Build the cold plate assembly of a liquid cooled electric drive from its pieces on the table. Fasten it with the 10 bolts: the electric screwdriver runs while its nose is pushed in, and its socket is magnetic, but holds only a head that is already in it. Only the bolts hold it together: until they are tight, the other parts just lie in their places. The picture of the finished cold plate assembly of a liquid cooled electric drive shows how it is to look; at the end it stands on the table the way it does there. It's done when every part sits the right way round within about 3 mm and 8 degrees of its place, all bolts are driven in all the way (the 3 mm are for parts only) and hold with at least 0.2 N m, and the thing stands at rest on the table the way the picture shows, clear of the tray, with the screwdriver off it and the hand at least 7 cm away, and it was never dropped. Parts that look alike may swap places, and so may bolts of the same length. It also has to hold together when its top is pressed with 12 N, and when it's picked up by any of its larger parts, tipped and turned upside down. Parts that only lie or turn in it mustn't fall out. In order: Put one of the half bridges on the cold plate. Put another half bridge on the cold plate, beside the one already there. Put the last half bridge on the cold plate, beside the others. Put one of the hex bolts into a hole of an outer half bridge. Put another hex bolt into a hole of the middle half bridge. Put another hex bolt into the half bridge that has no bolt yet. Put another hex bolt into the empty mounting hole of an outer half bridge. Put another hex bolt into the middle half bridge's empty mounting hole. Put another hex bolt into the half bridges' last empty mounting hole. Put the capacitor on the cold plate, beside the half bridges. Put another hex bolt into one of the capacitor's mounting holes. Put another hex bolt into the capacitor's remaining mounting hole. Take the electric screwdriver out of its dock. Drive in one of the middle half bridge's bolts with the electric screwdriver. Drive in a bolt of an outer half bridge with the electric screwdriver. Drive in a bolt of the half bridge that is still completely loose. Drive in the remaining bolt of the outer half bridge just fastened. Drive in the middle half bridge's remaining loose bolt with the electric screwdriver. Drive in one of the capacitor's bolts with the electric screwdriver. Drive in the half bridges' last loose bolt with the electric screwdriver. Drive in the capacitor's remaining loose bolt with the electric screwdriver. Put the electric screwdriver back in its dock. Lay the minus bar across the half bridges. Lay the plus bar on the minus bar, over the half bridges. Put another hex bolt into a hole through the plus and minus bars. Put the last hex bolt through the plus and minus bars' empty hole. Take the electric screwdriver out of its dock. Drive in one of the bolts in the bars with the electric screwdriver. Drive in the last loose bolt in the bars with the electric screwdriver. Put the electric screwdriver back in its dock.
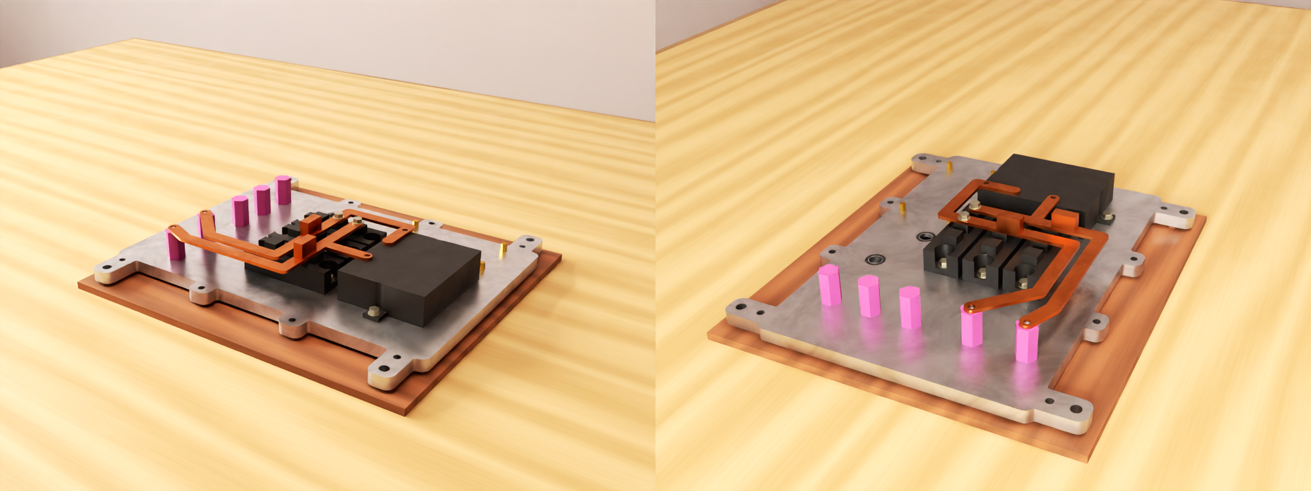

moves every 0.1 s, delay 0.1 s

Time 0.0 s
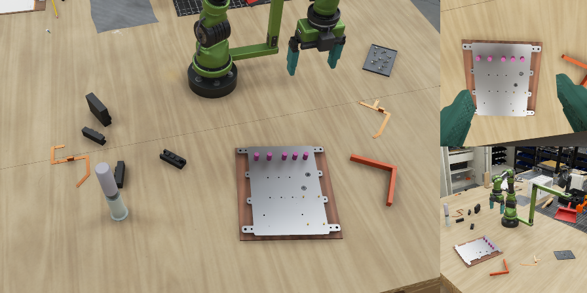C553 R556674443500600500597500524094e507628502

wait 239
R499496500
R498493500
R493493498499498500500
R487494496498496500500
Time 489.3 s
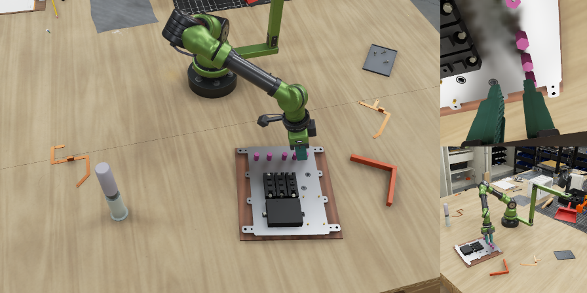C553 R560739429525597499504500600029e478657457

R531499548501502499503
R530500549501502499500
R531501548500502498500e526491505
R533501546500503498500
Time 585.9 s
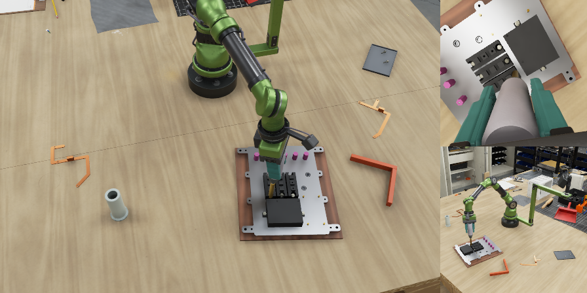C553 R537717398516598494467500406040e491643468

hold
hold
hold
hold
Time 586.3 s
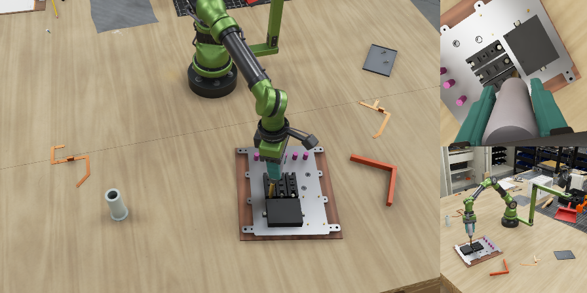C553 R537717398516598494467500406040e491643468

R500504500
hold
hold
hold
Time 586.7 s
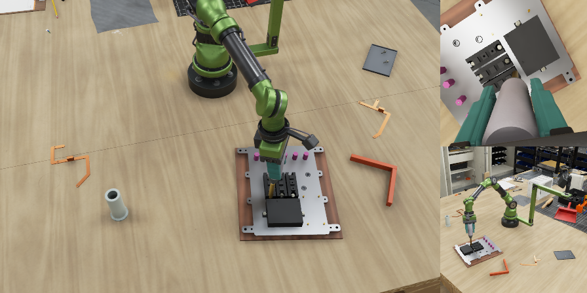C553 R537717398516598494467500406039e491643468

hold
hold
hold
hold
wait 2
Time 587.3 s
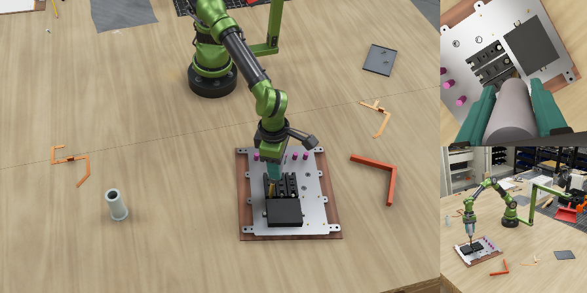C553 R537717398516598494467500406039e491643468

hold
hold
hold
hold
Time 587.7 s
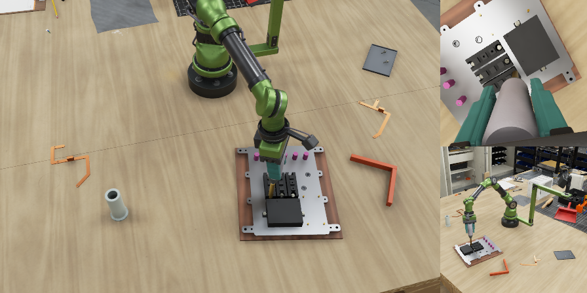C553 R537717398516598494467500406039e491643468

hold
hold
hold
hold
hold
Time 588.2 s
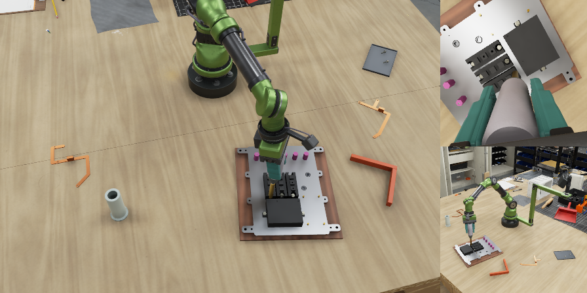C553 R537717398516598494467500406039e491643468

hold
hold
hold
hold
hold
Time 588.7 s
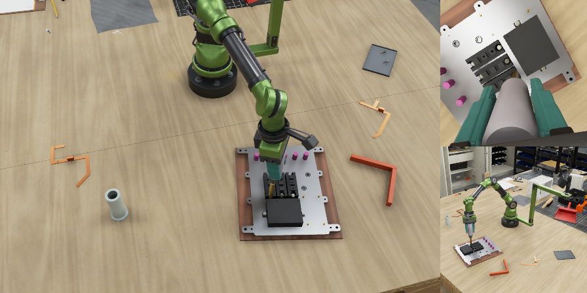C553 R537717398516598494467500406039e491643468

hold
hold
hold
hold
hold
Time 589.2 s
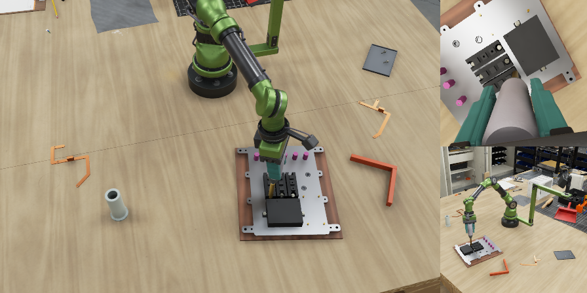C553 R537717398516598494467500406039e491643468

hold
hold
hold
hold
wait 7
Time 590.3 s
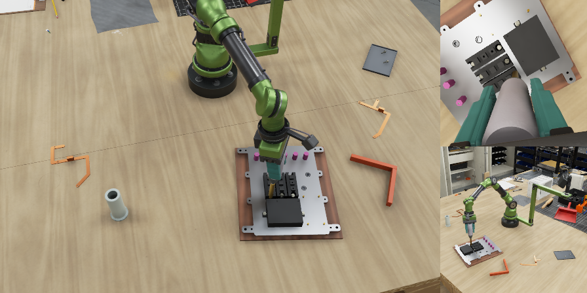C553 R537717398516598494467500406039e491643468

hold
hold
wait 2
R499502500
R499499500
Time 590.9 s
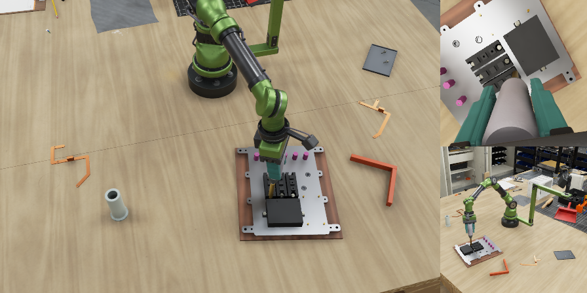C553 R537717398516598494467500406039e491643468

R499493500
R499487501
R499477503
R499474506
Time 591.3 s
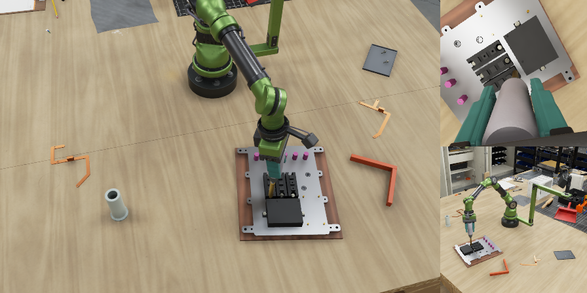C553 R537714398517598494467500406039e491642470

R499480514e496490514
R498489524
R497496529
R498498531
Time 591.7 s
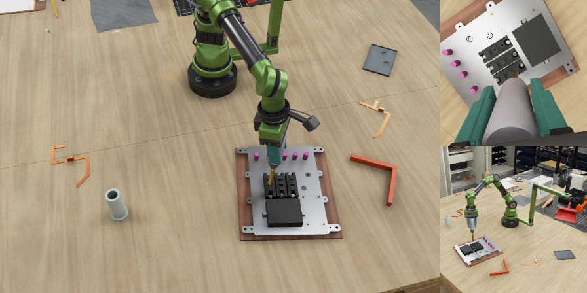C553 R536707406516598494467499406039e489636478

R498499525
R498499517
R499499509
hold
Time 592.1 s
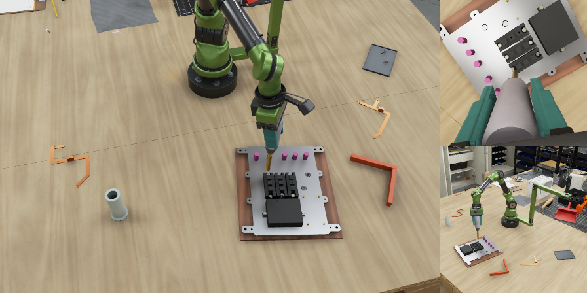C553 R535707415516598494467500406039e490632485

hold
hold
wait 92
R500500500
R501502499
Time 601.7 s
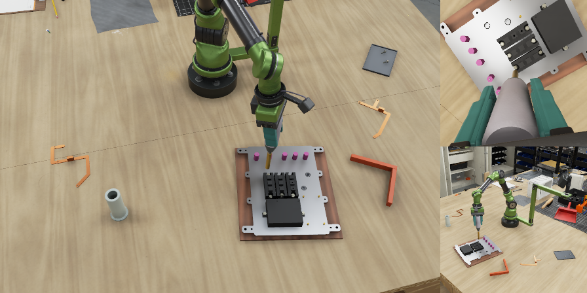C553 R535707415516598494467500406039e490632485

R502506498
R503510497
R503512498
R502510499
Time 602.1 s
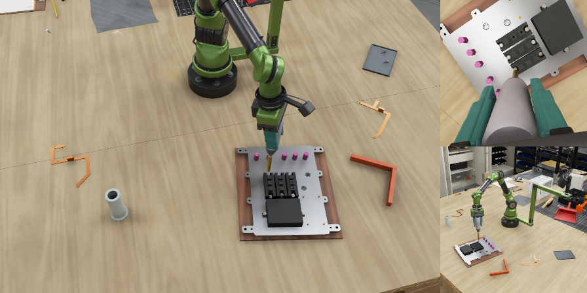C553 R536710414516598494467500406039e490633484

R500506499
R500504500
R500502500
R500501500
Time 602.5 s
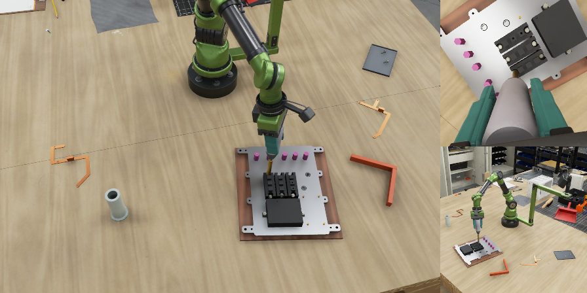C553 R537714414516598494467500406039e490634482

hold
R500500500
hold
hold
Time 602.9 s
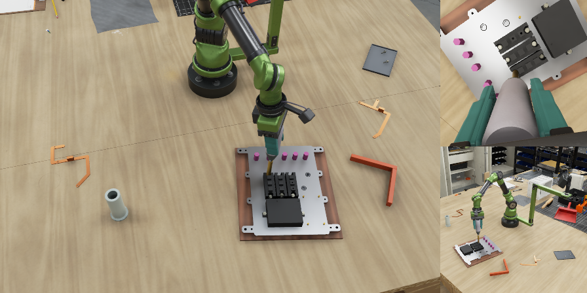C553 R537714414516598494467500406039e490634482

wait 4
R500499501
R500501501
R500502500
hold
hold
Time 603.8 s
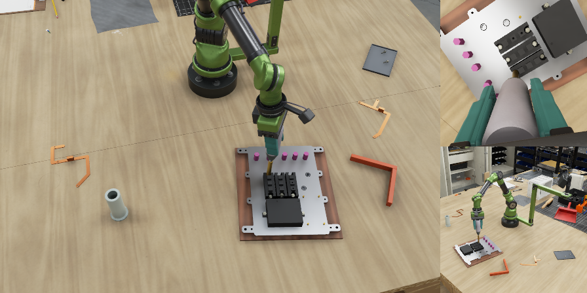C553 R537715414516598494467500406039e490634482

R499502499
hold
R499501498
R500501498
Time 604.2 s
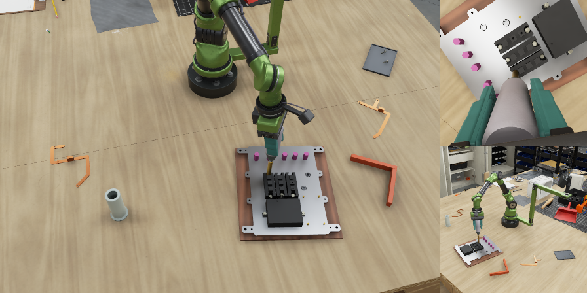C553 R536715414517598494467500406039e490634481

R500501498
hold
hold
hold
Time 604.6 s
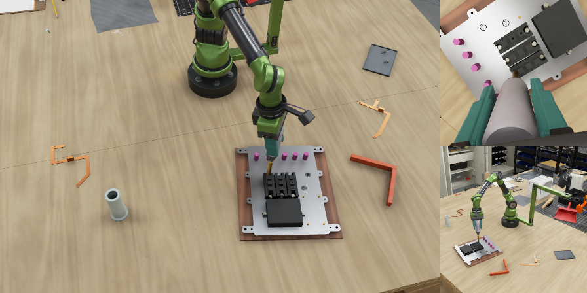C553 R536715414517598495467501406039e490635481

hold
R500502500
R500503501
R500503501
R500504501
R500506501
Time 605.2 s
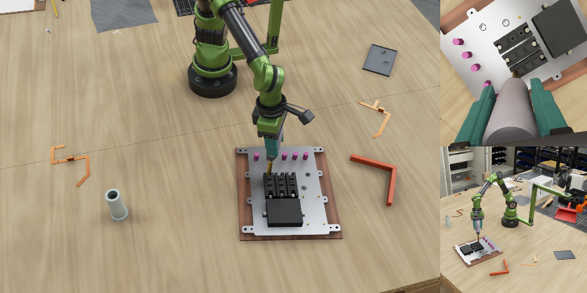C553 R537715414516598494467500406039e490634481

R500506501
hold
R499505500
hold
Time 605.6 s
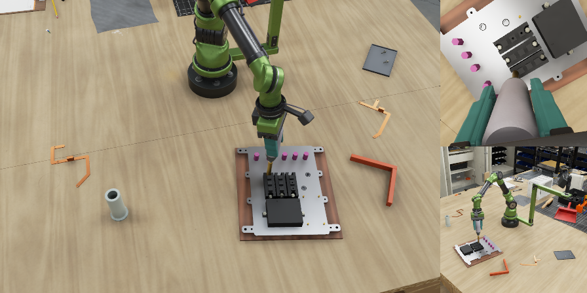C553 R536716414517598494467500406039e490634481

hold
R500504500
hold
R499504500
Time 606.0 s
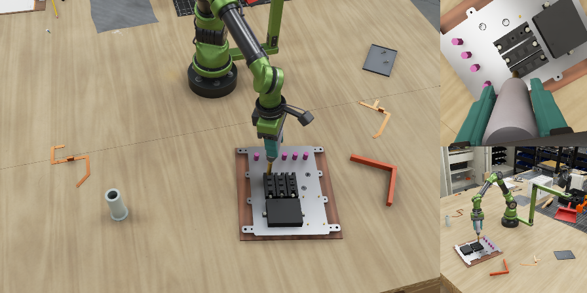C553 R537716414517598494467500406039e490635481

hold
R500504500
hold
hold
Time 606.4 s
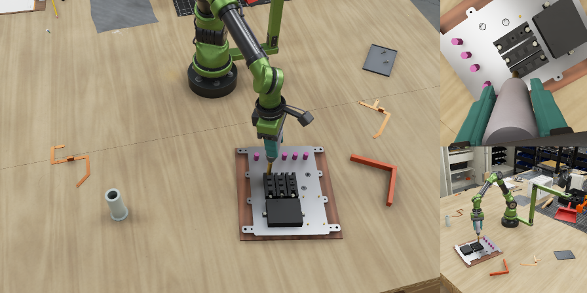C553 R537717414517598494467500406039e490635481

hold
R500504500
hold
hold
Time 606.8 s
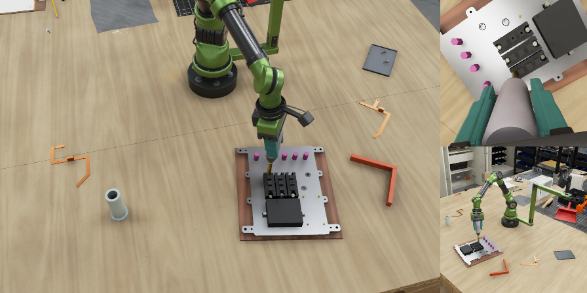C553 R537717414516598494467500406039e490635481

hold
R500504500
hold
hold
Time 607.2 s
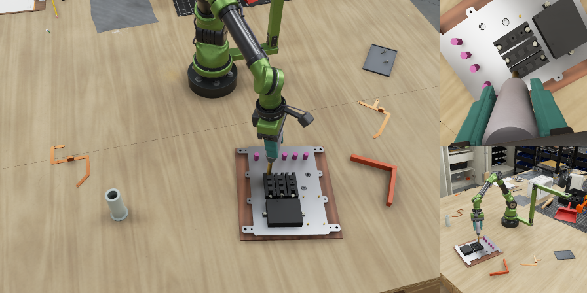C553 R537717414516598494467500406039e490635481

hold
R499504500
hold
hold
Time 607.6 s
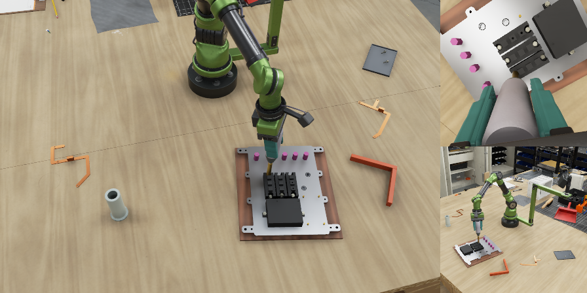C553 R536717414517598494467500406039e490635481

hold
hold
hold
hold
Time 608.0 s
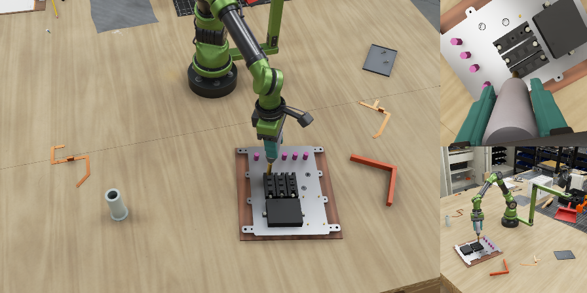C553 R537717414517598494467500405039e490635481

R499505500
R499504500
hold
hold
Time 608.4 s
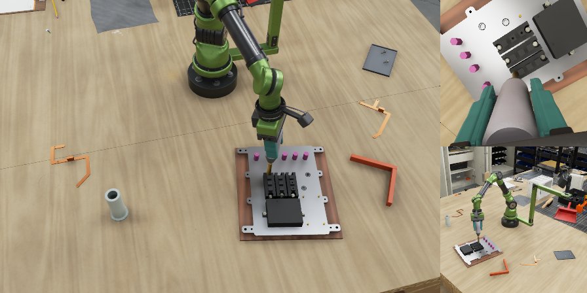C553 R536718414517598494467500406039e490635481

hold
hold
hold
hold
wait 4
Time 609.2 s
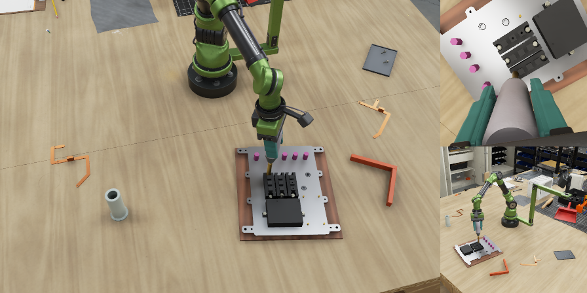C553 R536718414517598494467500406039e490635481

hold
hold
hold
hold
hold
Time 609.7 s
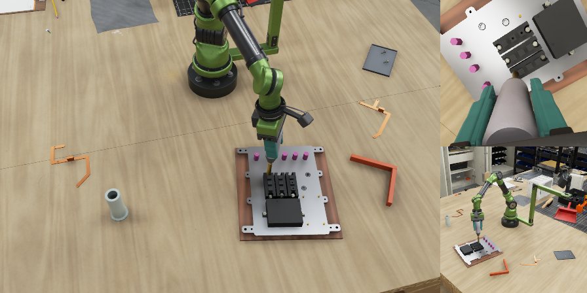C553 R536718414517598494467500406039e490635481

hold
hold
hold
hold
